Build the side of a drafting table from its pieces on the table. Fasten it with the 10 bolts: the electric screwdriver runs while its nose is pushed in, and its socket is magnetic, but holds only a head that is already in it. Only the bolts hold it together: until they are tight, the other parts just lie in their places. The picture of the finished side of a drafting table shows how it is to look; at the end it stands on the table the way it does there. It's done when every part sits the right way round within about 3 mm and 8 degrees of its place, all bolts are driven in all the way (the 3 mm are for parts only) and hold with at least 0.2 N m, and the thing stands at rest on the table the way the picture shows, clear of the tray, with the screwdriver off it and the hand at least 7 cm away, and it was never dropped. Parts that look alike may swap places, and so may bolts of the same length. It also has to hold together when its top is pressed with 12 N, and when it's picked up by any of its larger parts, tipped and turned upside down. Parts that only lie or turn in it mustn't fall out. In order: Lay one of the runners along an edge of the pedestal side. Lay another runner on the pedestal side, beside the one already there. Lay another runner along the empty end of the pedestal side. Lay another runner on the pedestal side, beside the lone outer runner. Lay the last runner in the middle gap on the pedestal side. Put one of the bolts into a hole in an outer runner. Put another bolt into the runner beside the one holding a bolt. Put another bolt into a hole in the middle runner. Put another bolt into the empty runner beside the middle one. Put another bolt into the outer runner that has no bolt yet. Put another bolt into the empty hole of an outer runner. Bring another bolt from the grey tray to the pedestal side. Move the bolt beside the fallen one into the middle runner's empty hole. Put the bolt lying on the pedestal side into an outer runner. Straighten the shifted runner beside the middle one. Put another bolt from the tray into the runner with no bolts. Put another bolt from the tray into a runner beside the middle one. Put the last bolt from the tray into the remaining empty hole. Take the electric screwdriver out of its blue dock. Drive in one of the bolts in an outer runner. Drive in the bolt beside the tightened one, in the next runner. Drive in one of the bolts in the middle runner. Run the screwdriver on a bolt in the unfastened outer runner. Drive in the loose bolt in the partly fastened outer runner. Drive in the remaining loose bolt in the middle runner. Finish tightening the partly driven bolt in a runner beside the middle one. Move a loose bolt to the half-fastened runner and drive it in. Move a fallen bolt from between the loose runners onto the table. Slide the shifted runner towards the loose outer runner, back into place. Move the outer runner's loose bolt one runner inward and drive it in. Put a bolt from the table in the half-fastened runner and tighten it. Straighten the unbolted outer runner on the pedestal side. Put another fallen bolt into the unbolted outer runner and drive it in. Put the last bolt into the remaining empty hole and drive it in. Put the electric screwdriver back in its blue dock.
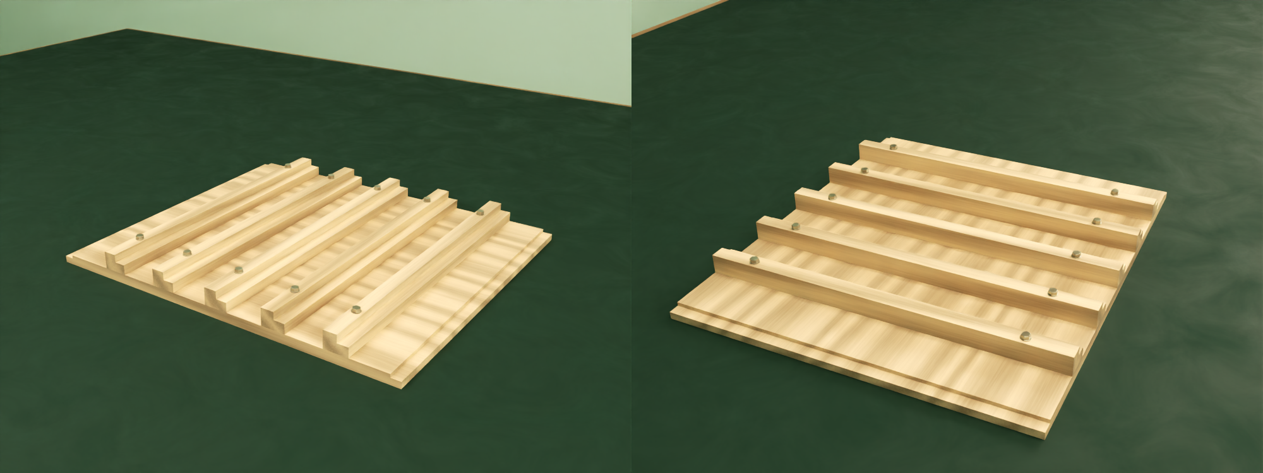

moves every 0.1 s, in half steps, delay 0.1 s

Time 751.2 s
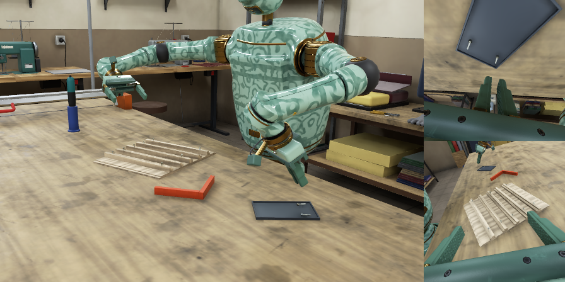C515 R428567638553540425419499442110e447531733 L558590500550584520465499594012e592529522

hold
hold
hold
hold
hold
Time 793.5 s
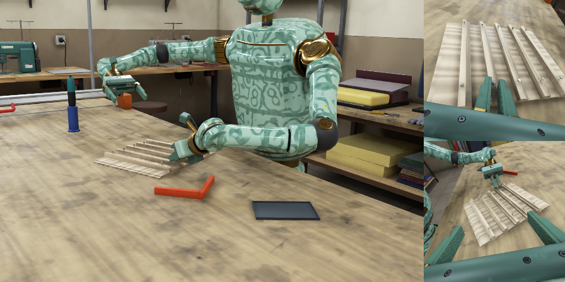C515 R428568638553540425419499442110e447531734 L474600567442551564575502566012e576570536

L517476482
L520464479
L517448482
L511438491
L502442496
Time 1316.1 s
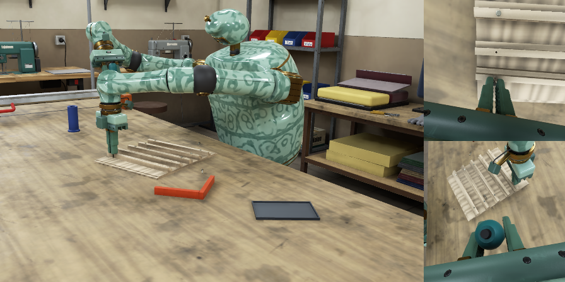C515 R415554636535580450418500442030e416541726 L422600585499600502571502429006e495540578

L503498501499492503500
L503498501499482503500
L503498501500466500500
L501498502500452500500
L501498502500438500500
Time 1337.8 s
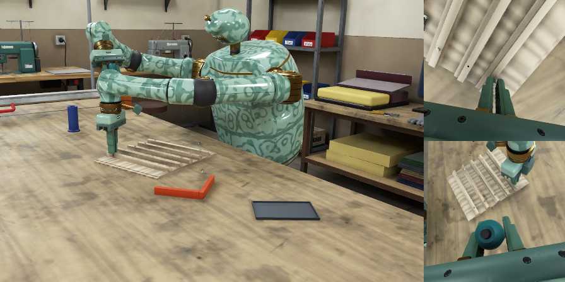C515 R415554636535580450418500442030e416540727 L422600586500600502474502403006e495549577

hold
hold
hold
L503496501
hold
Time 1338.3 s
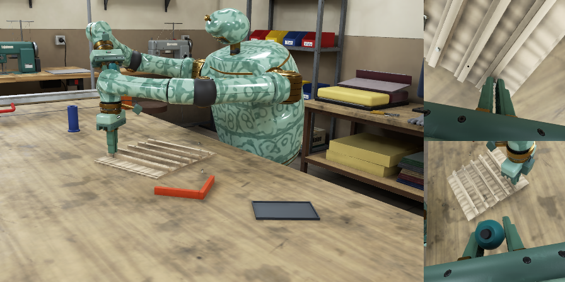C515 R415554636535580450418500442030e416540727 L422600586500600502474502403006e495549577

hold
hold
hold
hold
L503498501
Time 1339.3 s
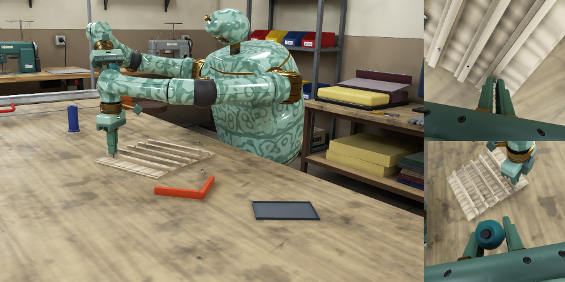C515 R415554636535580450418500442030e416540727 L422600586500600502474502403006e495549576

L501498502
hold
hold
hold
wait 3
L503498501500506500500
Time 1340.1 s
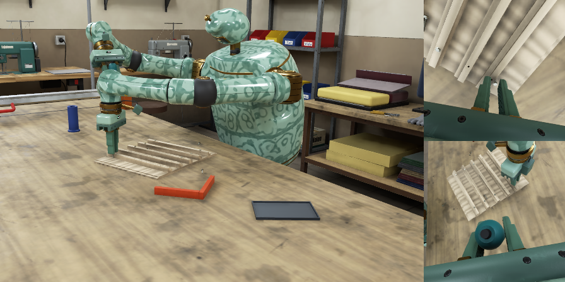C515 R415554636535580450418500442030e416540727 L422600586500600502474502403014e495549576

L503498501500518500500
L500498500500536500500
L500498500500556500500
L501498502500574500500
L503498501500590500500
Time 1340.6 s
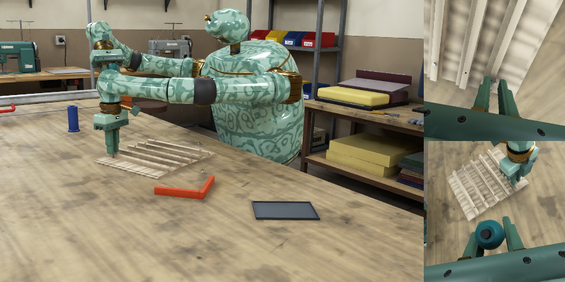C515 R415554636535580450418500442030e416540727 L422600586501600502445502417014e495548577

L503498501500598500500
L502498499500600500500
L500498500500602500500
L501498502500602500500
L501498502501602502500
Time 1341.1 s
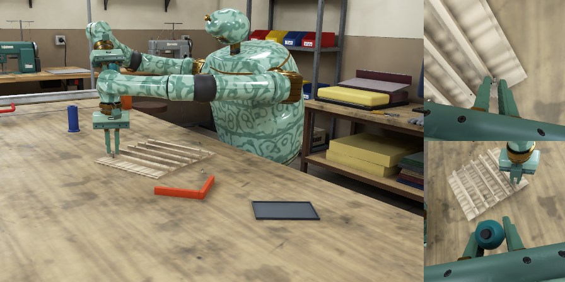C515 R415554636535580450418500442030e416540727 L423600587502600501400502492014e495546577

L502498499501602502500
L502498499500602500500
L503498501500602500500
L501498502500602500500
L501498502500602500500
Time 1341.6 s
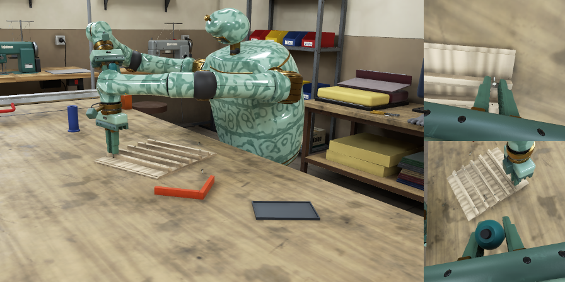C515 R415554636535580450418500442030e416540727 L424600586502600499434502575014e495544577

L501496502501602502500
L503496501501602502500
L502498499500602500500e501502497
L500500500500602500500
L501500502500602500500
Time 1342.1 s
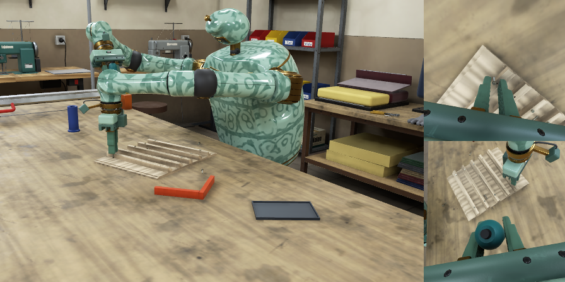C515 R415554636535580450418500442030e416540726 L425600585500600499521501598014e495542577

L501496502500602500500
L503496501500602500500
L501498502501602502500
L502500499500602500500
L502498499500602500500
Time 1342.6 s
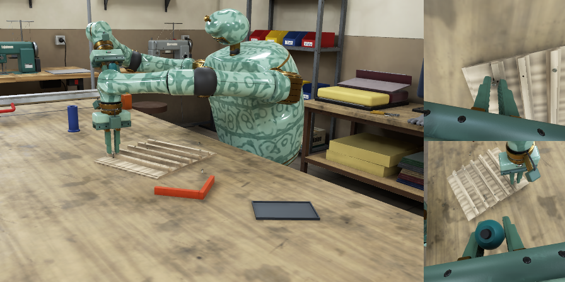C515 R415554636535580450418500442030e416541726 L423600584498600500591502541014e495541577

L501496502500602500500
L501498502500602500500
L501498502500596500500
L501498502500582500500
L503498501500566500500
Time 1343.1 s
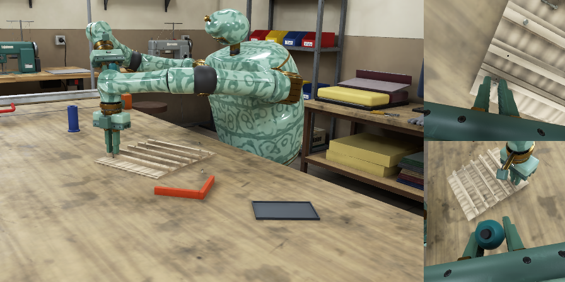C515 R415554636535580450418500442030e416541726 L422600584498600501589502454014e495540577

L502498499500548500500
L502498499500528500500
hold
L501498502500502500500
hold
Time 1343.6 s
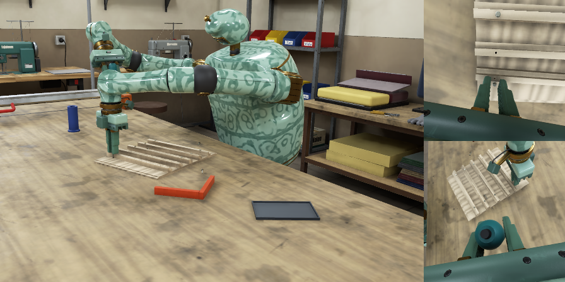C515 R415554636535580450418500442030e416541726 L422600584498600501570502429014e495540577

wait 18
L502498499
hold
hold
L503498501500500500496
hold
L500498500500500500497
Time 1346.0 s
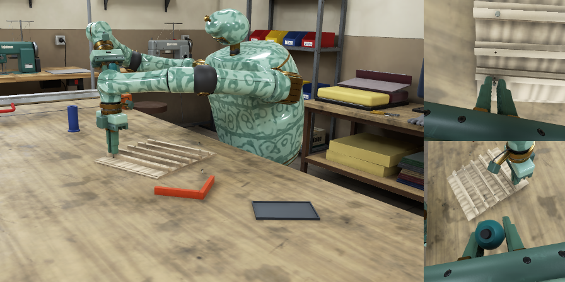C515 R415554636535580450418500442030e416541726 L422600584499600501571502429010e495540577

hold
L501498502500500500497
hold
L503498501
hold
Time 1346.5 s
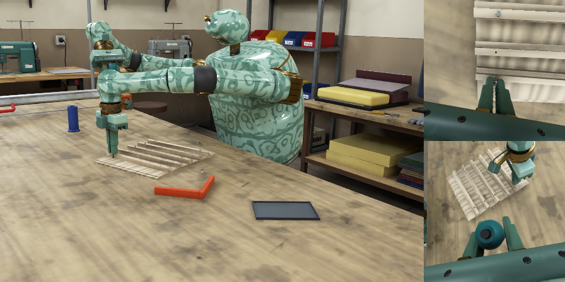C515 R415554636535580450418500442030e416541726 L422600584499600502571502429006e495540578

hold
hold
hold
hold
L503498501500496500500
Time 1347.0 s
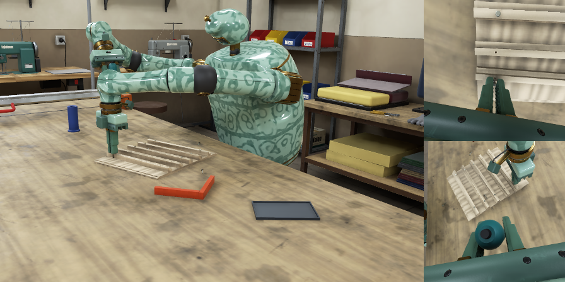C515 R415554636535580450418500442030e416541726 L422600584499600502571502429006e495540577

L503498501500488500500
L501498502500474500500
L501498502500460500500
L503498501500446500500
L502498499500434500500
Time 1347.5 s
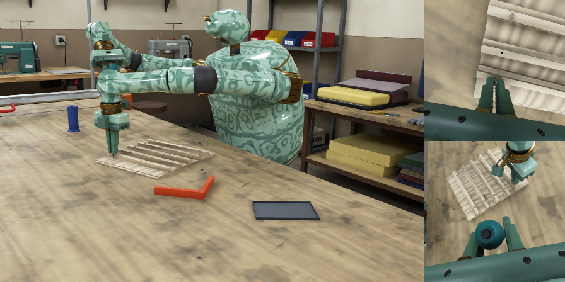C515 R415554636535580450418500442030e416541726 L422600584498600501585502447006e495540577

L502498499500424500500
L501498502500420500500
L501498502500420500500
L501498502500420500500
L503498501500422500500
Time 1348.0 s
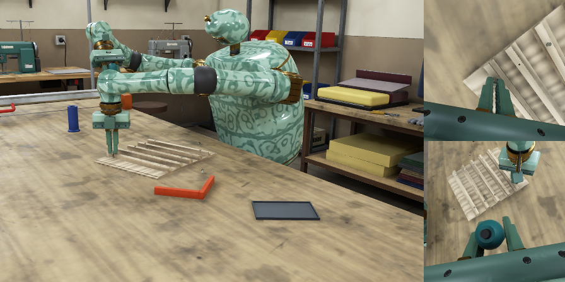C515 R415554636535580450418500442030e416541726 L423600584498600500599502514006e495540577

L503498501500422500500
L503498501500420500500
L503498501500422500500
L503498501500422500500e500510500
L501498502500420500500
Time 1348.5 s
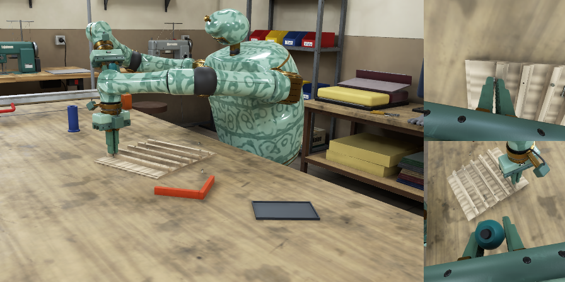C515 R415554636535580450418500442030e416541726 L424600584499600499565501576006e495541577

L501498502500420500500
L501498502500422500500
L503498501500422500500
L503498501500420500500
L503498501500420500500
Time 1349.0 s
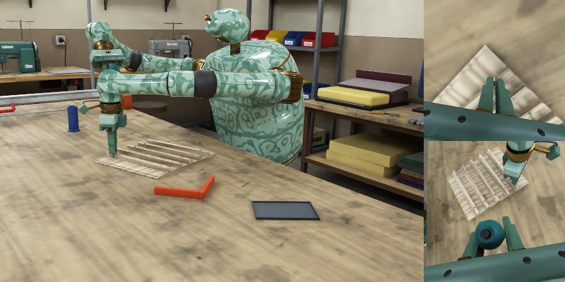C515 R415554636535580450418500442030e416540727 L424600585500600499498501600006e495543577

L501498502500422500500
L501498502500422500500
L501498502500420500500
L501498502500422500500
L501498502500422500500
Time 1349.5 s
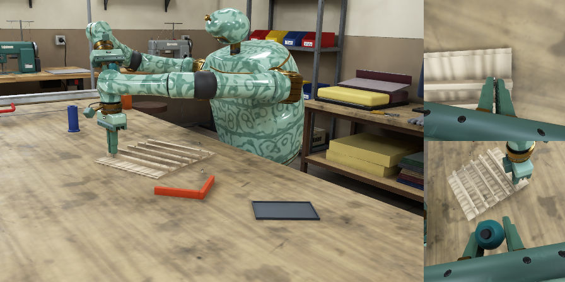C515 R415554636535580450418500442030e416540727 L424600586501600499432501573006e495544577

L501498502500420500500
L501498502500420500500
L501498502500420500500
L501498502500422500500
L501498502500422500500
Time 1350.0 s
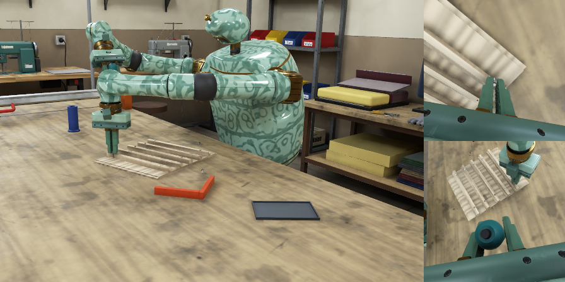C515 R415554636535580450418500442030e416540727 L423600586502600500400502509006e495545577

L501498502500420500500e501514497
L501498502501420502500
L503498501501420502500
L503498501500422500500
L503498501500422500500
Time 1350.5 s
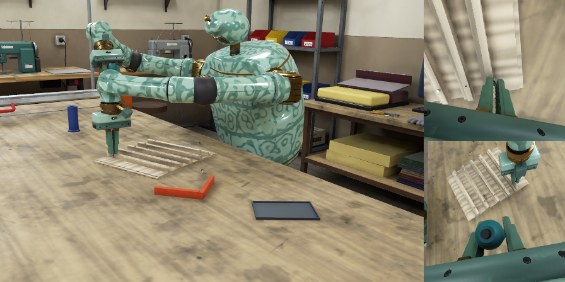C515 R415554636535580450418500442030e416541726 L422600586501600501420502441006e495547576

L501498502500424500500
L501498502500434500500
L501498502500446500500
L501498502500462500500
L501498502501476502500
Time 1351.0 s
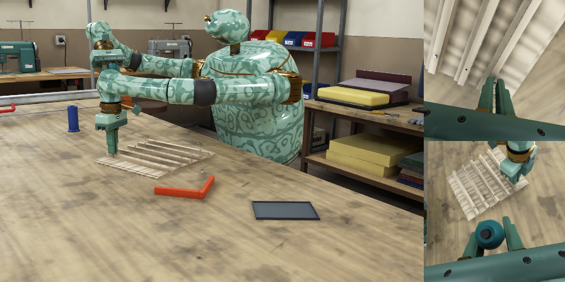C515 R415554636535580450418500442030e416541726 L422600586501600502467502406006e495549576

L501498502501488502500
hold
hold
hold
hold
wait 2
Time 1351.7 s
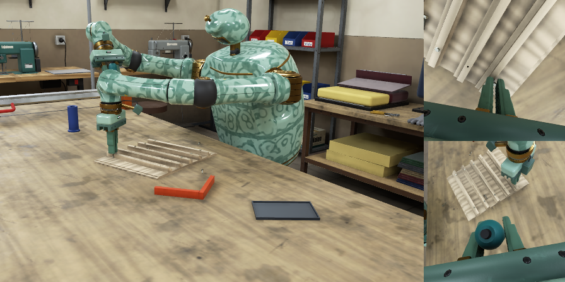C515 R415554636535580450418500442030e416541726 L422600586500600502474502403006e495549576

L503496501
hold
hold
hold
hold
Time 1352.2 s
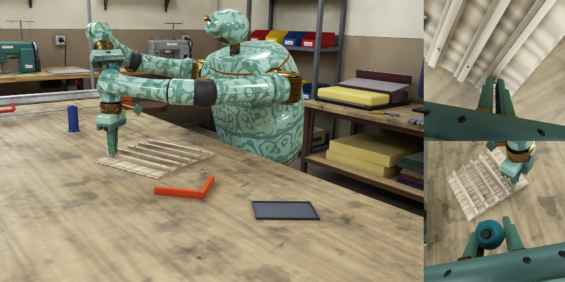C515 R415554636535580450418500442030e416541727 L422600586500600502474502403006e495549576

hold
hold
hold
hold
hold
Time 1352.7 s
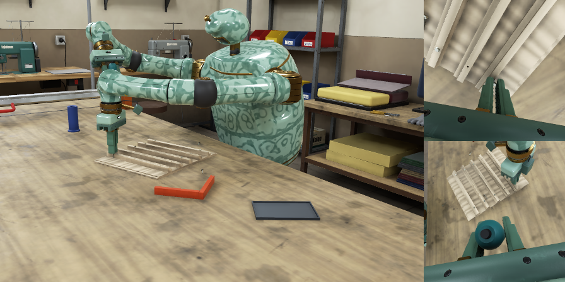C515 R415554636535580450418500442030e416541727 L422600586500600502474502403006e495549576

hold
hold
hold
L503498501
hold
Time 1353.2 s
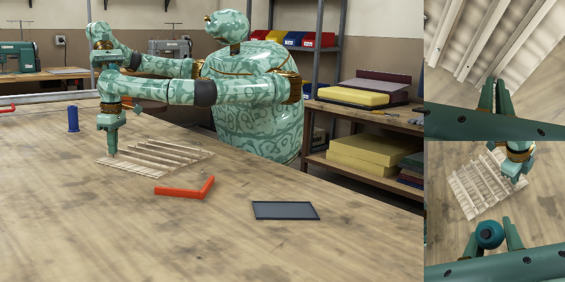C515 R415554636535580450418500442030e416541726 L422600586500600502474502403006e495549576

L502498499500500500508
hold
hold
L501498502
hold
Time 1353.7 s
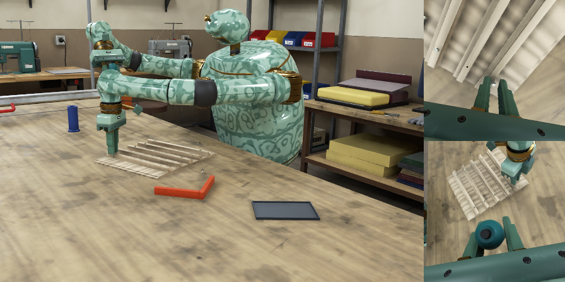C515 R415554636535580450418500442030e416541726 L422600585500600502474502403014e495549576

hold
hold
hold
hold
hold
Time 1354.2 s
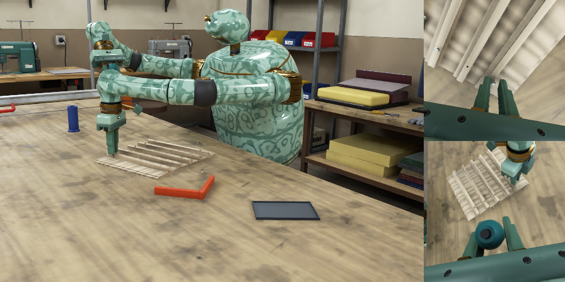C515 R415554636535580450418500442030e416541726 L422600586500600502474502403014e495549576

L501498502500504500500
L501498502500516500500
L501498502500530500500
L503498501500550500500
L503498501500568500500
L502498499500586500500
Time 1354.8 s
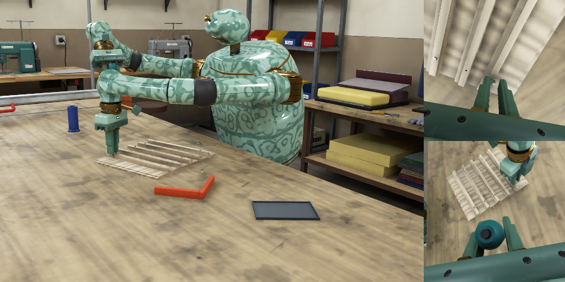C515 R415554636535580450418500442030e416541726 L422600586500600502454502411014e495548576

L500498500500596500500
L501498502500600500500
L501498502500602500500
L501498502500602500500
L501498502498602501500
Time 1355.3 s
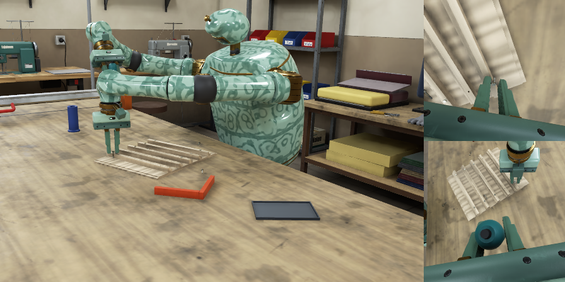C515 R415554636535580450418500442030e416541726 L423600587502600501403502477014e495546577

L503498501499602503500
L502496499500602500500
L502498499500602500500
L501498502500602500500
L501498502500602500500
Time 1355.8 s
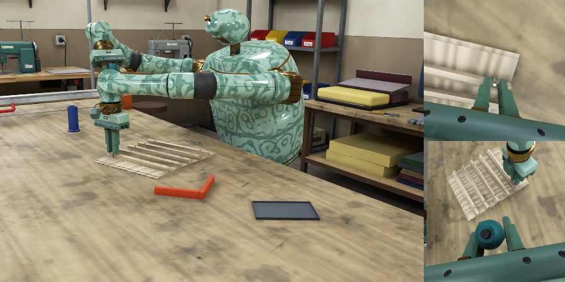C515 R415554636535580450418500442030e416541726 L424600586502600499424502565014e495544577

L501496502500602500500
L501498502500602500500
L502498499500602500500
L502498499500602500500
L500498500500602500500
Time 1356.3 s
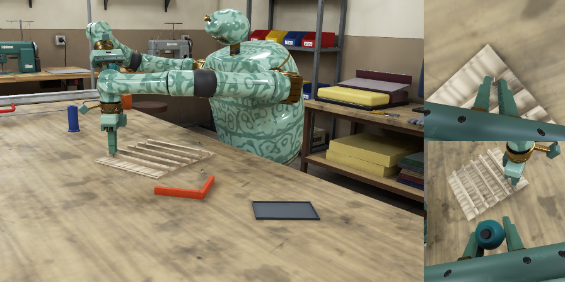C515 R415554636535580450418500442030e416541726 L424600585500600498507502600014e495542577

L501498502500602500500
L501498502500602500500
L503498501502602499500
L503498501502602499500
L501498502500602500500
